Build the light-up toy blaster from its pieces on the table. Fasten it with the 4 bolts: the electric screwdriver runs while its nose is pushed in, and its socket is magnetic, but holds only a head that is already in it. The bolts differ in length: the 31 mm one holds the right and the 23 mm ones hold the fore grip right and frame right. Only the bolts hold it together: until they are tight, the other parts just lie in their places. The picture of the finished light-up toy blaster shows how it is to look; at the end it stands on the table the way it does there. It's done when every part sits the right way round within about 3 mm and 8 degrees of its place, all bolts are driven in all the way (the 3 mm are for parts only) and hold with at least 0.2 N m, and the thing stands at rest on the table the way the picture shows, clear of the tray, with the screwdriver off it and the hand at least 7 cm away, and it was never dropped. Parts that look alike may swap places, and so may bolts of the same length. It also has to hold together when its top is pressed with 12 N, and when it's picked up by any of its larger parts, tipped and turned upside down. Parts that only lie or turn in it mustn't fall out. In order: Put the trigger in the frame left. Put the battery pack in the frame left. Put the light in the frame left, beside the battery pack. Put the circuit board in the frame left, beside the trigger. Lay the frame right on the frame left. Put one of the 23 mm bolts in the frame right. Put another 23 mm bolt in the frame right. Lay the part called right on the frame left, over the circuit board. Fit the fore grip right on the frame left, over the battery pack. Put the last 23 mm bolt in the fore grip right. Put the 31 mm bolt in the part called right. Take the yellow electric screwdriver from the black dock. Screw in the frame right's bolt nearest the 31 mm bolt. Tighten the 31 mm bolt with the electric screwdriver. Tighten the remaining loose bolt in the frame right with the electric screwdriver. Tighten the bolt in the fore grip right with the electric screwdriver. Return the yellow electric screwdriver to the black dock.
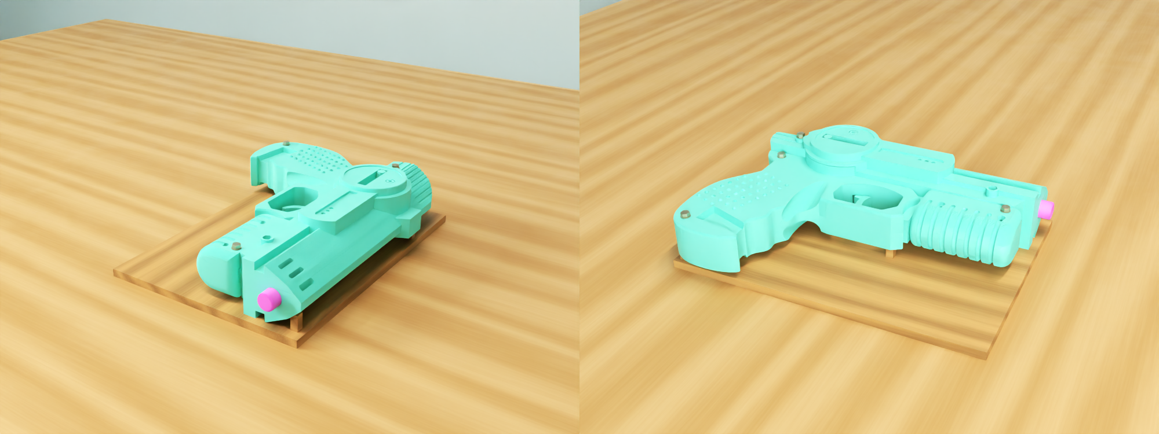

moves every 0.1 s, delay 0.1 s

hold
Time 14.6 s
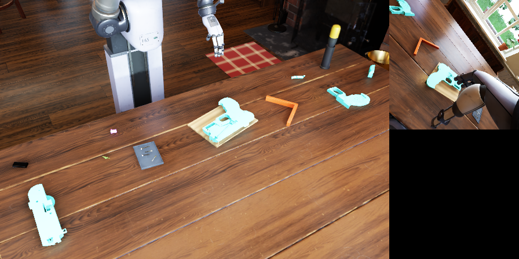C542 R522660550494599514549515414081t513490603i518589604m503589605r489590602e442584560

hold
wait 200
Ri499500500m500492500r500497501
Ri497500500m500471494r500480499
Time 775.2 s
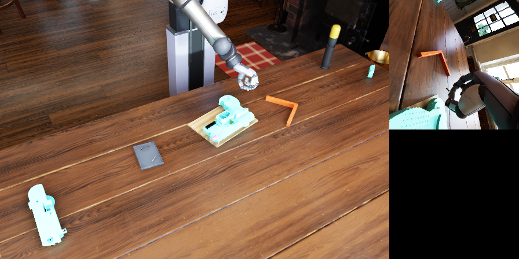C542 R556696527505593464595485474000t515534590i517544591m505538553r492536547e481607572

R491501499489520506500
R486502501491520508500
R484501501492520509500
R481500503493519510500
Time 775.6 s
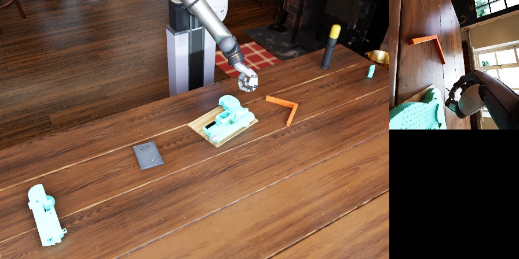C542 R553697525489588453588486454000t515534590i517544591m505538553r492536547e488605573

R478499505494519511500
R475498508496518512500
R473495509497517513500e518488512
R476493509498514511500
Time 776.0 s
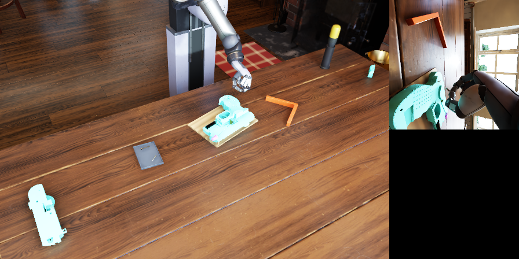C542 R544697526467581452576492435000t515534590i517544591m505538553r492536547e497601577

R479493508499511510500
R485494506500508508500
R489495505500506506500
R494497504500504503500t501503499
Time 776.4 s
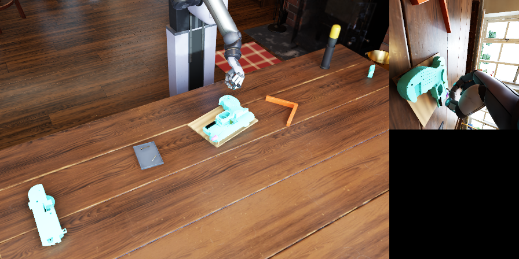C542 R535694529451575457566500425000t515534590i517544591m505538553r492536547e501597580

hold
R499499501500501501500
hold
hold
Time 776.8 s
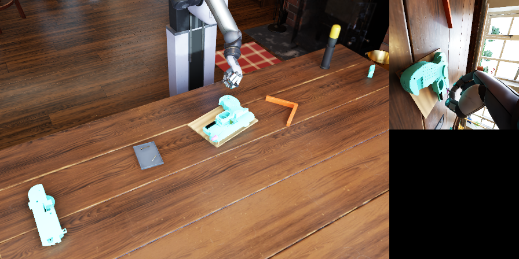C542 R533694530447574459563502423000t516534590i517544591m505538553r492536547e502596581

hold
R501499501
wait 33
R501499501499497500500
R502499501499494500500
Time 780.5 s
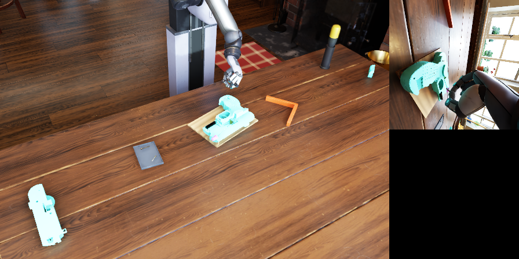C542 R533694529446574459563502422000t516534590i517544591m505538553r492536547e502596581

R502499501500491500500
R503499501500489500500
R503499501500488499500
R503499501500488499500
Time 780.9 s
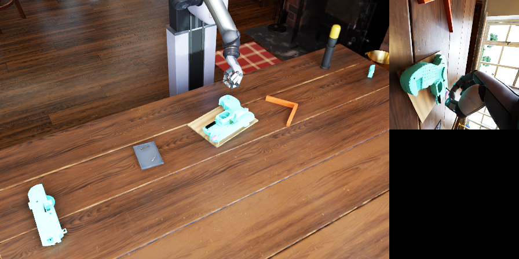C542 R534693529451574454570502429000t516534590i517544591m505538553r492536547e500596581

R503499501500488500500t501504498
R504499501500489500500
R504499500500489500500
R503499500500489500500
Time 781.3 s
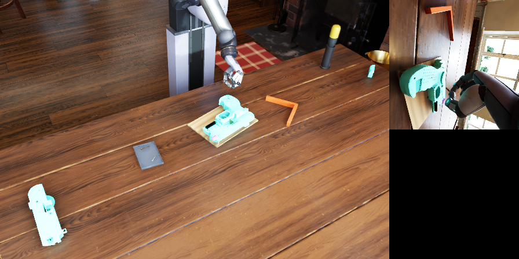C542 R536693529458574447580502440000t516534590i517544591m505538553r492536547e496596581

R502499500499490500500
R501499501500492500500
hold
R501499501500498500500
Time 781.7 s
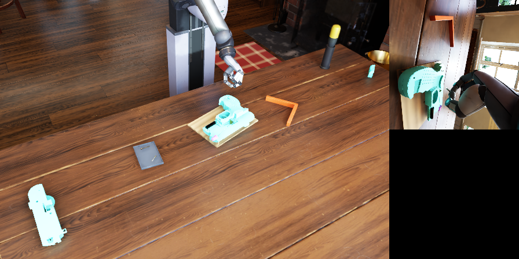C542 R537693529465574442587502450000t516534590i517544591m505538553r492536547e492596580

hold
hold
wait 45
R500506504498500501500
R500515511495499503500
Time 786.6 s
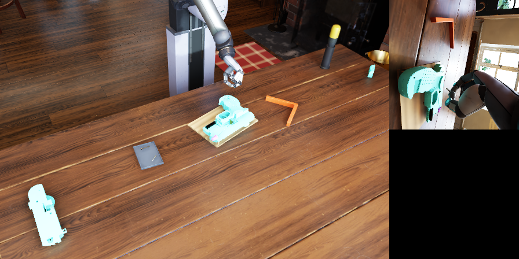C542 R537693529466574441587501452000t516534590i517544591m505538553r492536547e492596580

R499522516494499505500
R499524517493499505500e518519487
R499522514494499504500
R499520511496499503500
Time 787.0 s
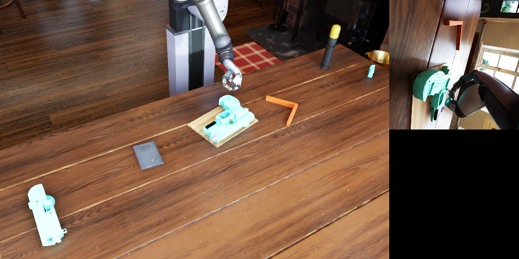C542 R536701533463567436588503452000t516534590i517544591m505538553r492536547e497600577

R500516507498500502500
R500512504
R501508502
hold
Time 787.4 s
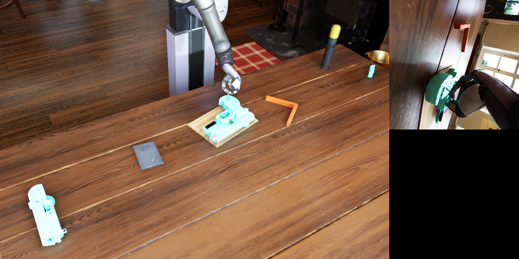C542 R536706535462565434588503452000t516534590i517544591m505538553r492536547e501606574

R500501501
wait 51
R501500501
hold
R501501502
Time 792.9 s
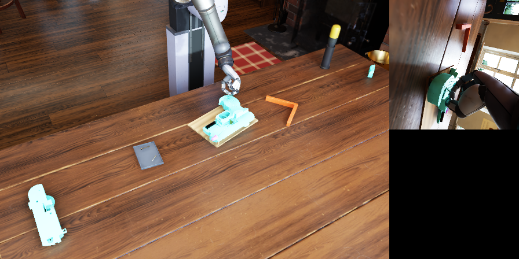C542 R536707535462565434588503452000t516534590i517544591m505538553r492536547e501607573

hold
hold
R500501501
hold
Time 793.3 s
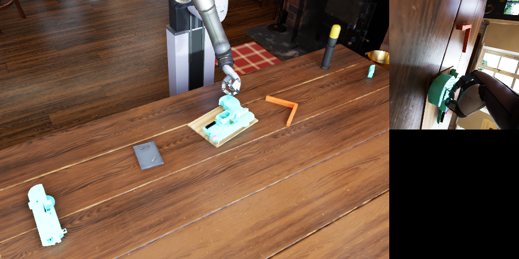C542 R536707536462565434588503452000t516534590i517544591m505538553r492536547e502607573

R500501500499500500500
R501501501498500501500
R501501501497500502500
R501500502496500503500
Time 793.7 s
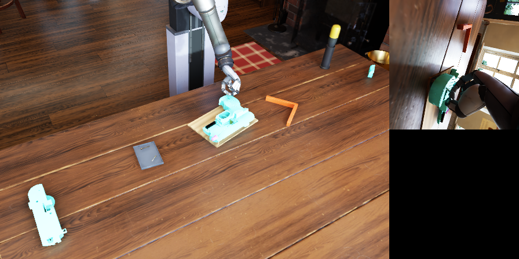C542 R536708536462564433588503452000t516534590i517544591m505538553r492536547e502608573

R501500502494500504500i500497498
hold
hold
hold
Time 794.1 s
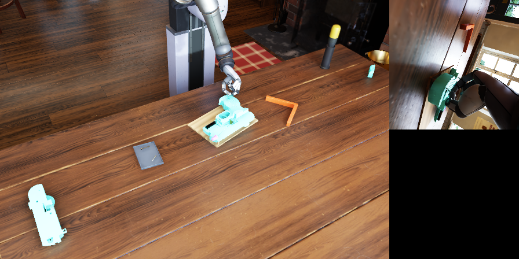C542 R536708536459559430588504452000t516534590i516544591m505538553r492536547e506609573

hold
hold
hold
hold
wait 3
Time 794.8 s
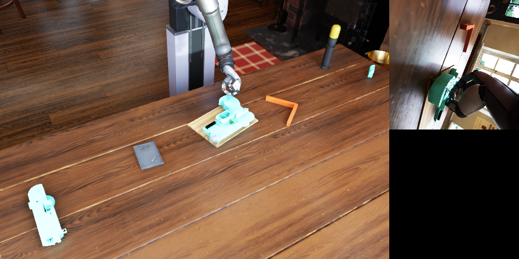C542 R536708536459558430588504452000t516534590i516544591m505538553r492536547e506609573

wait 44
R500500500498500501500
R500500500497500502500
hold
hold
hold
